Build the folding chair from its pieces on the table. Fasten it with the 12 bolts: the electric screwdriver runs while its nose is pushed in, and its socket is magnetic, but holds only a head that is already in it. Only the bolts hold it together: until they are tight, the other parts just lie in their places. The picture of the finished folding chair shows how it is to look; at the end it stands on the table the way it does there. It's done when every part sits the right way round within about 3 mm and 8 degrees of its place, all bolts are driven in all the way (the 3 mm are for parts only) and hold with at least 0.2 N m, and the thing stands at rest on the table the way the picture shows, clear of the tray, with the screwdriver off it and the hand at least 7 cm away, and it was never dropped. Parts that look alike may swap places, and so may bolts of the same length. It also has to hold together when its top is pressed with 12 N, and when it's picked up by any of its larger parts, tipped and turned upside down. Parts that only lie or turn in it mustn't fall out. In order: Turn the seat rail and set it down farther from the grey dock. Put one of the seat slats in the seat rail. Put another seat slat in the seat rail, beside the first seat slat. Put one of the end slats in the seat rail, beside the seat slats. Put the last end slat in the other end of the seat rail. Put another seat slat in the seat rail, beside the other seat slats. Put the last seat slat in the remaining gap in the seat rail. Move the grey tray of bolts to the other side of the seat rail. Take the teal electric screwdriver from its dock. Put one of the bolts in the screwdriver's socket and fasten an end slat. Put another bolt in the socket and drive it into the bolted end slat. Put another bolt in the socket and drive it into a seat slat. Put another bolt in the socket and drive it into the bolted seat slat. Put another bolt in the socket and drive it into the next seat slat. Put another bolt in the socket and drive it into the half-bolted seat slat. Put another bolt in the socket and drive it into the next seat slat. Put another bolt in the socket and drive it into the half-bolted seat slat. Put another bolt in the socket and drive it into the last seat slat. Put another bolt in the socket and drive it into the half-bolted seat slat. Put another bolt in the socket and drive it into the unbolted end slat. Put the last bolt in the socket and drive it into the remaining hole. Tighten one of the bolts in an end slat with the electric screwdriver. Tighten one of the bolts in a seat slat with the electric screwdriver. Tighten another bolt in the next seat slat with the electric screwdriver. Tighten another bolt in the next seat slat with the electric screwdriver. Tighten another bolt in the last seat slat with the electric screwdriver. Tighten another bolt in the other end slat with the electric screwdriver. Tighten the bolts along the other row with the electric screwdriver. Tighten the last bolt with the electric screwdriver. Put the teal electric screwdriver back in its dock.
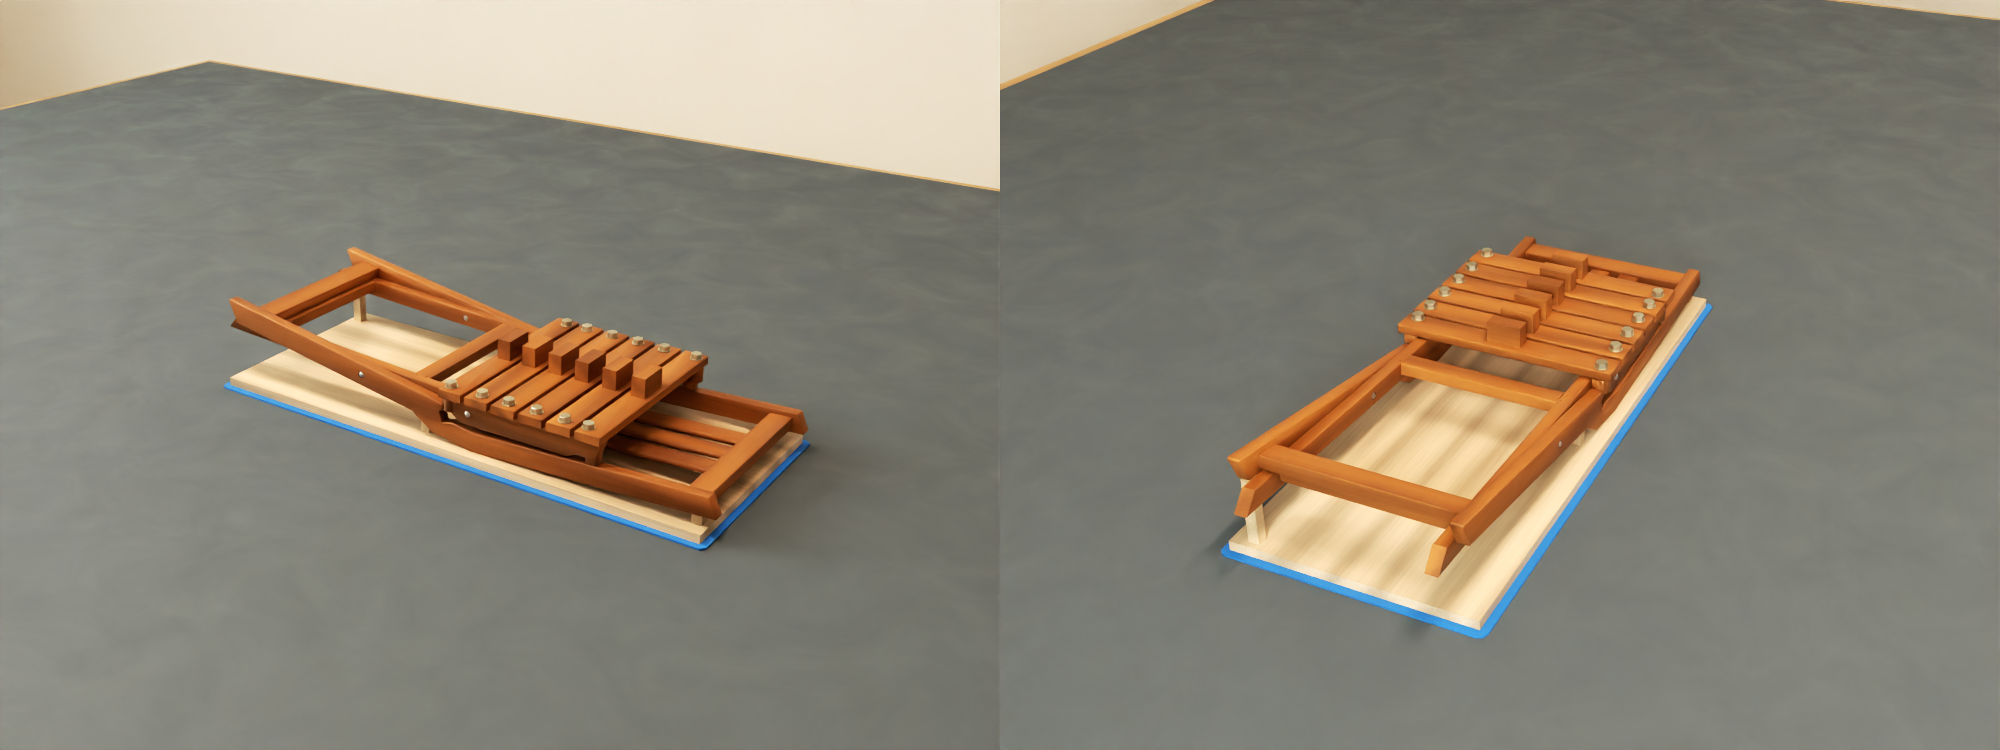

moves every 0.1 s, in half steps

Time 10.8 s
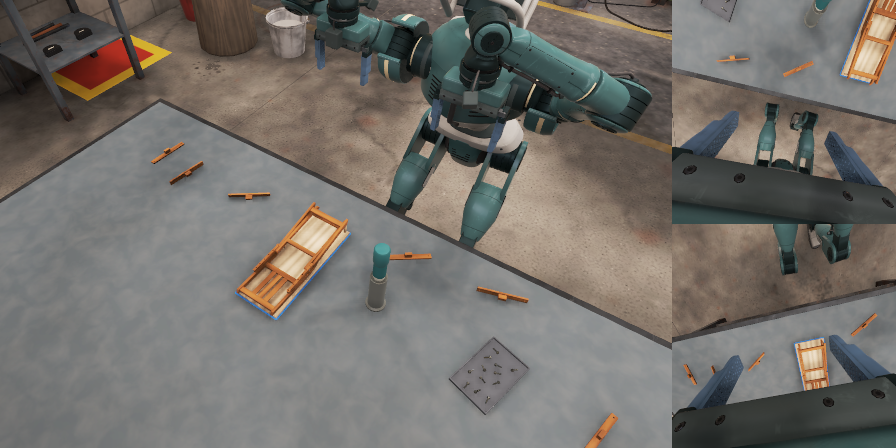C550 R504651494500600500582500443110e478631555 L563648432500600501417500556110e630627429

hold
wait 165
R500496500 L500496500
R500486500e500486500 L500486500e500486500
R500468500e500468500 L500468500e500468500
R500454500e500452500 L500452500e500452498
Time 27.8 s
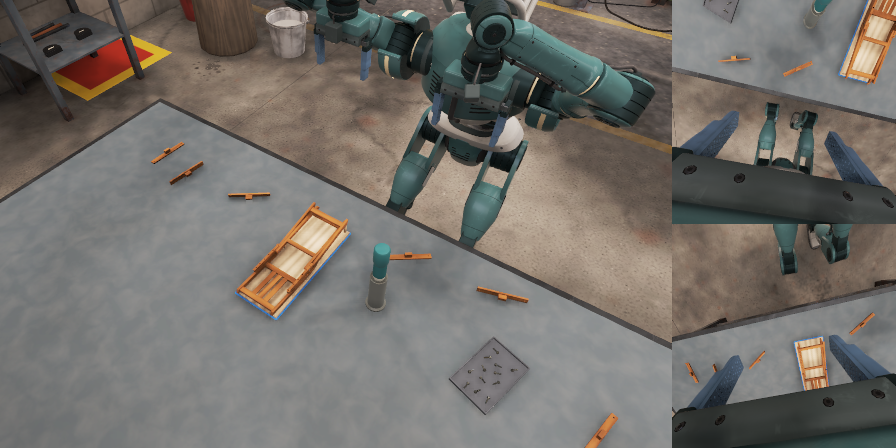C550 R504646494500600500582500443110e478628554 L563643432500600501417500556110e630624429

R500446500e500444500 L500446500e500444498
R500442500e498440500 L500442500e502440498
R500444500e496442499 L500444500e503440496
R500452500e494448501 L500452500e501448494
R500466500e494460501 L500466500e501462492
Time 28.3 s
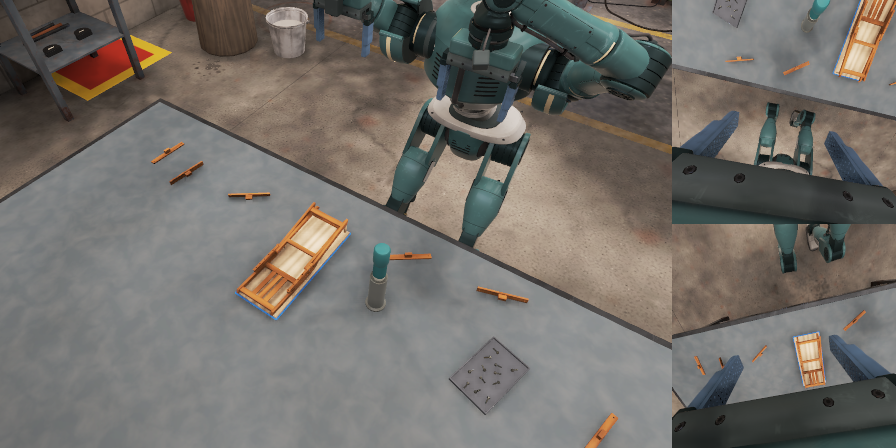C550 R504633494500600500582500443110e478614555 L563629432500600501417500556110e629610430

R500484500 L500484500
hold
hold
hold
hold
hold
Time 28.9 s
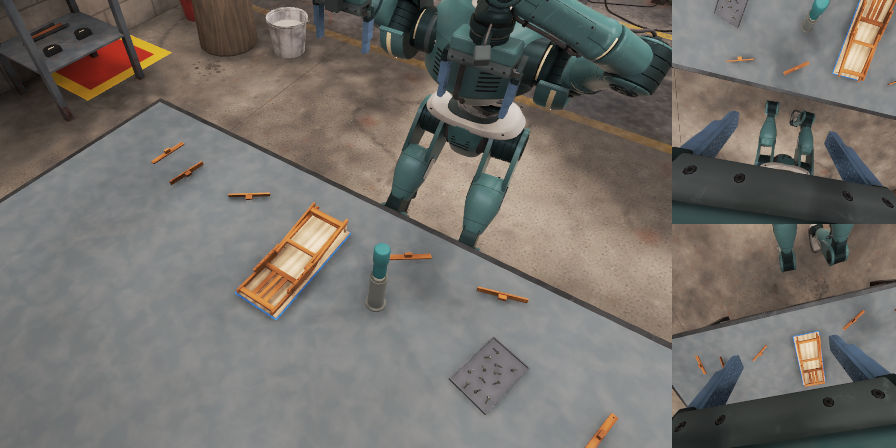C550 R504631494500600500582500443110e478611555 L563628432500600501417500556110e630608429

B501502500
B503507500
B506514500
B509522500
B511529500
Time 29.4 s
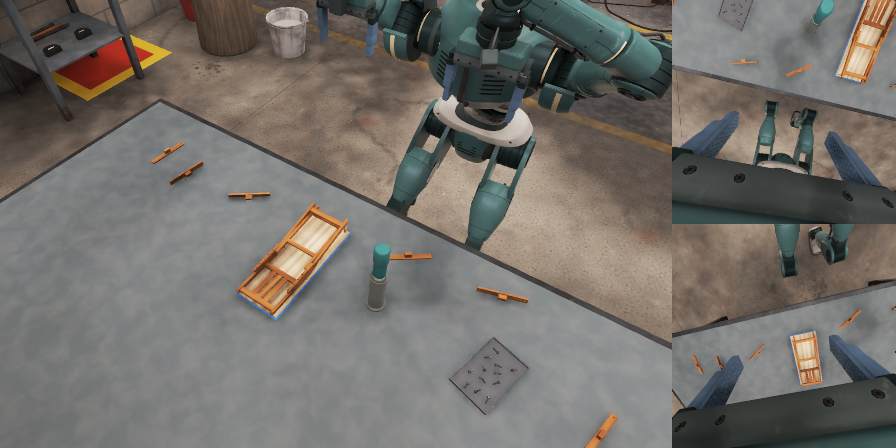C550 R507631489500600500582500443110e481611550 L566628428500600500417500556110e633608425

B512532500
B513533500
B513531500
B511527500
B508521500
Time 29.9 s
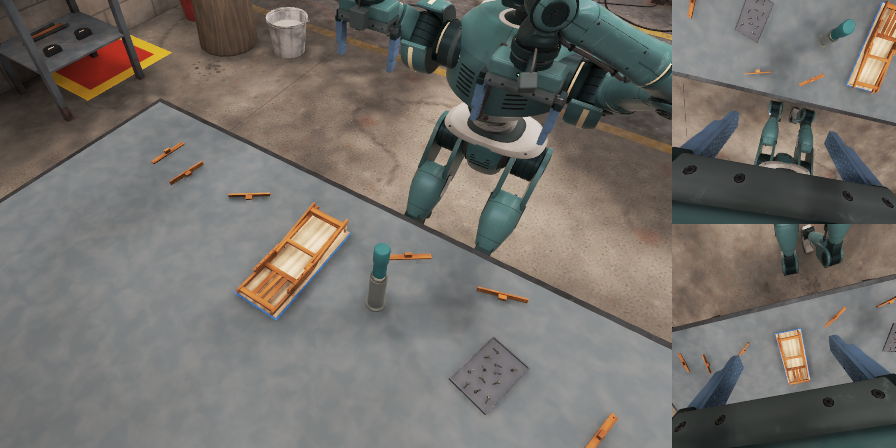C550 R517631474500600500582500443110e491611535 L576628413500600501417500556110e642608410

B505513500
B504505500
B511500500
B526499500
B541500500
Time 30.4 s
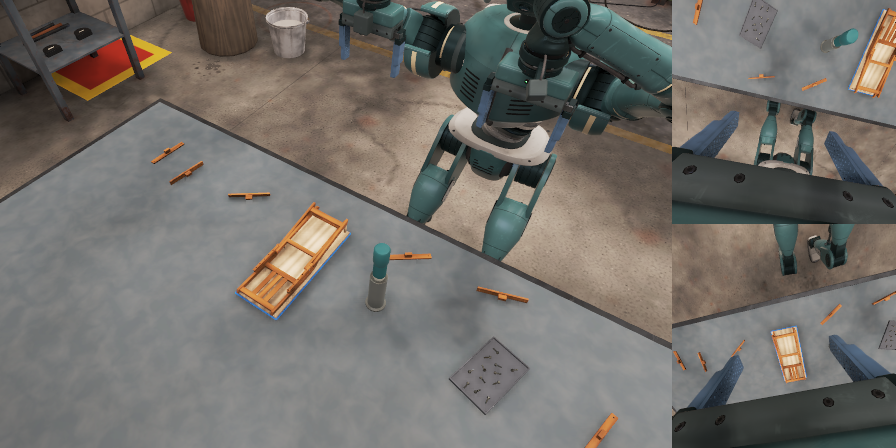C550 R517631469500600500582500443110e490611529 L576628407500600500417500556110e642608403

B547500500
B542500500
B527500500
hold
hold
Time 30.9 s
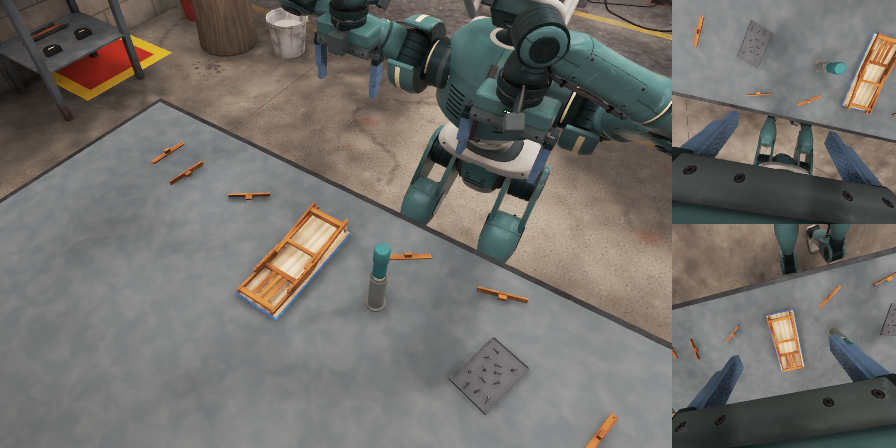C550 R506632453500600501582500443110e480611514 L565629391501600501417500556110e632608389

hold
hold
hold
hold
hold
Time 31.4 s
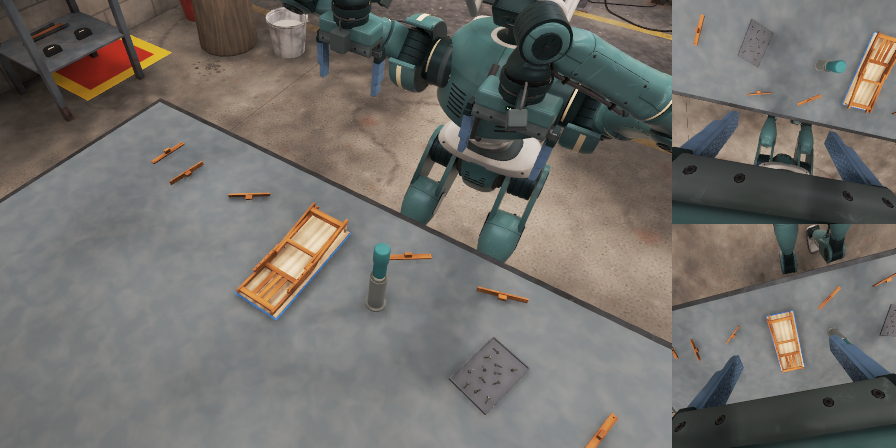C550 R507631454500600500582500443110e481611515 L566628393500600501417500556110e632608390

hold
hold
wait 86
R498504498500502500460 L502504500500498500460
R495514495500508500460e499500504 L506516499502492500460e514500498
R488532488500518500460 L514532498502482498460e529498497
